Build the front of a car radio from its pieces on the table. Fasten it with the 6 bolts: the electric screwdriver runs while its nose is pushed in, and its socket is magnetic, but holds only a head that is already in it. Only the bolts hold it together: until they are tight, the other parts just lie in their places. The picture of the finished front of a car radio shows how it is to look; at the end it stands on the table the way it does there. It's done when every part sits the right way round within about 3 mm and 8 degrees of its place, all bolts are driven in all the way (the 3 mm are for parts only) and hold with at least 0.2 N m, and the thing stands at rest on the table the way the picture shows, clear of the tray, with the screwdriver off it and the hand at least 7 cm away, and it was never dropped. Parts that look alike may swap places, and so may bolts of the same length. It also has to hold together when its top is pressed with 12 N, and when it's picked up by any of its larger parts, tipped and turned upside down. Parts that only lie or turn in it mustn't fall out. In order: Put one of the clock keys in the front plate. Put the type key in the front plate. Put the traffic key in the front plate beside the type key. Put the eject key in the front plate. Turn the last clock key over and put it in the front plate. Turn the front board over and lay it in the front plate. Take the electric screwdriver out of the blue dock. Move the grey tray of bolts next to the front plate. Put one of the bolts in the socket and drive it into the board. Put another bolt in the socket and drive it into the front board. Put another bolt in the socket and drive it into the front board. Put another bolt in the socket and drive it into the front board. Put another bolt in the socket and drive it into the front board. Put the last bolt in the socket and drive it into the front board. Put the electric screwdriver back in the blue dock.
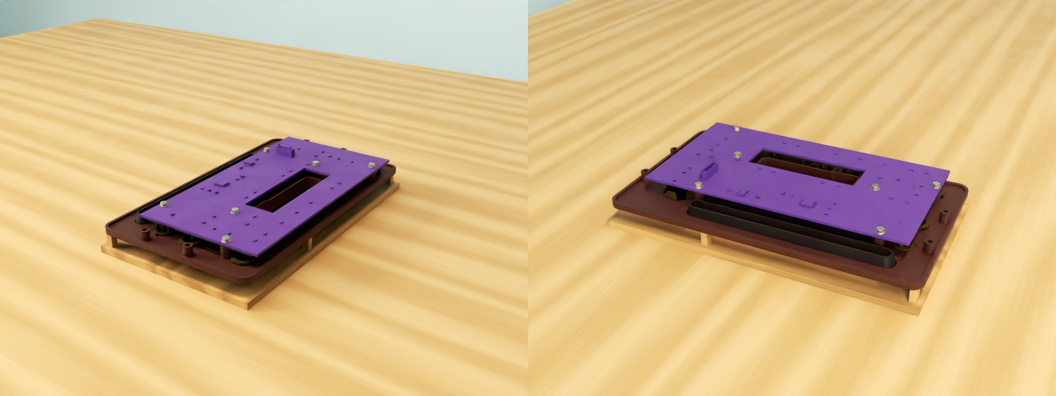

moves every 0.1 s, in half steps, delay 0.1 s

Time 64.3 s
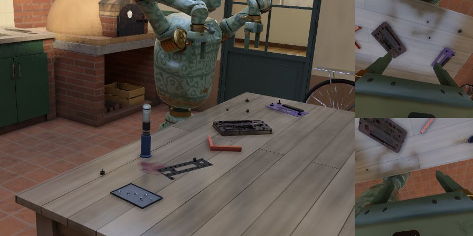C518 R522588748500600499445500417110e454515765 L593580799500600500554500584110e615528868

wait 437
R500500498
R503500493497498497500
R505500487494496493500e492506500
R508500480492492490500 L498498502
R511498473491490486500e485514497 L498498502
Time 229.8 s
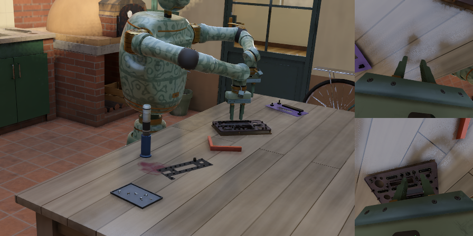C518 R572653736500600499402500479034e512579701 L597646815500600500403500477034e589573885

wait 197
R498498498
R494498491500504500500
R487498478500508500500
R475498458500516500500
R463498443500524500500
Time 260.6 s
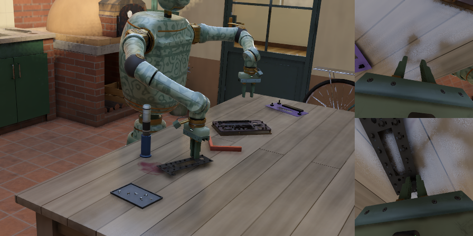C518 R522663649499600499443500582014e459582674 L597646815500600500403500477034e589573885

R503426503502502500500
R506420509503506497500
R510428516507514492500
R516442527510524490500
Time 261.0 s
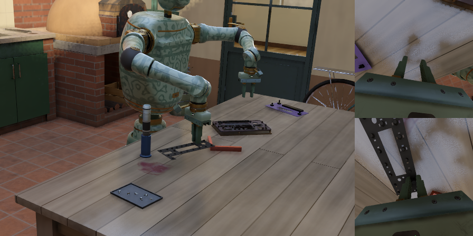C518 R523649651502600501447500585014e456576673 L597646815500600500403500477034e589573885

R523462540515536484500
R530476553520546481500
R533486558524550480500
R536490560528552480500
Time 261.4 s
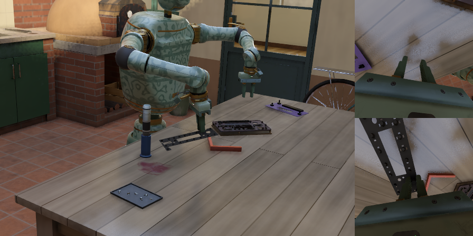C518 R529641662517598513478491597014e450576673 L597646815500600500403500477034e589573885

R534492562531554481500 L498498498498498502500
R534492562535552482500 L496498493497496505500
R536490562537550484500 L492494481494488511500
R536488564540550485500 L487490468492480518500
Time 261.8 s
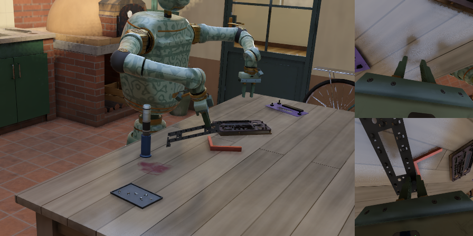C518 R537639676537589526515467593014e446580674 L596646813495600498404495473034e590574884

R538488561542548487500 L482488455488474527500
R539488559545546488500 L477484442486466538540
R537488559547544490500 L475478432485462544540
R536488562551542491500e493516504 L472476428486460548540
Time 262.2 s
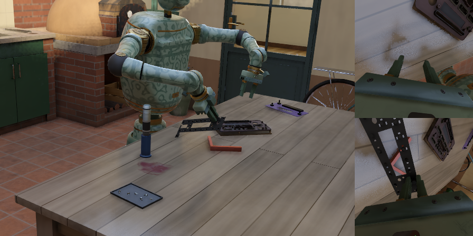C518 R545636689555575537541437566014e444584675 L592642801471594484419467452074e592577879

R536488562552540493500 L472472428491460551518
R537488559554536492500 L474470428493462553500
R537486557556534494500 L474470428495466554500
R535486558556530496500 L475470430498468556500
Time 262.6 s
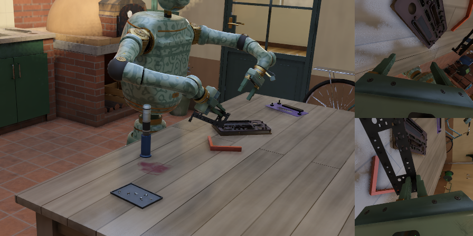C518 R553634702570555546551417522014e444589676 L586636785444576467455438436092e593584870

R533486558559528497500 L475470432500470557500
R534486560561524497500 L475470432503472559500
R532486561561520499500 L477470431505476560500
R529486559562518501500 L479470431507480560500
